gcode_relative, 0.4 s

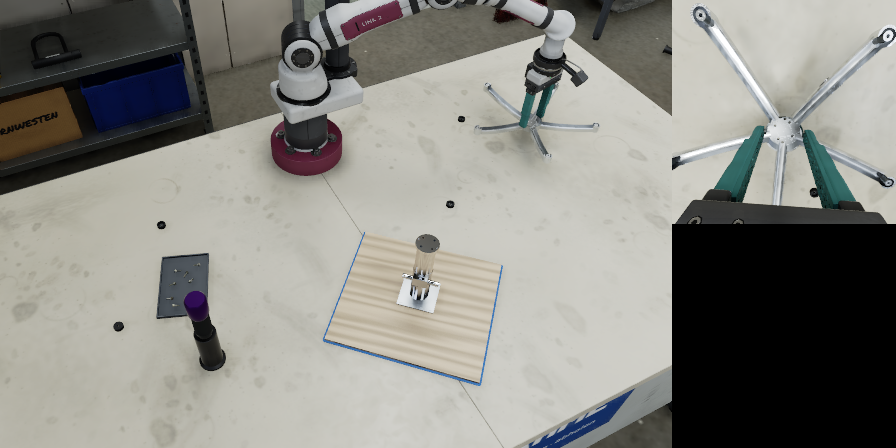R 190 507 67, 1 1 -100, 21 -98 0, 50. Camera 1041 -421 1014, -59 28 -75, 43 90 0

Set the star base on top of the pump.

G91 G1 X43.2 Y-55.2 Z29.0 A-0.1 B0.3 C-21.6 S40.4
